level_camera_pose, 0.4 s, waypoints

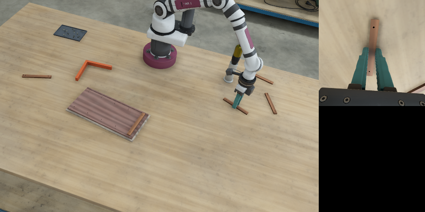R 437 1008 924, -1 100 1, 66 0 75, 14. Camera 1781, 7 75 66, 100 -9 0
R609752481499600501566500575014

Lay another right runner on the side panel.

R604746480499600501571500570009
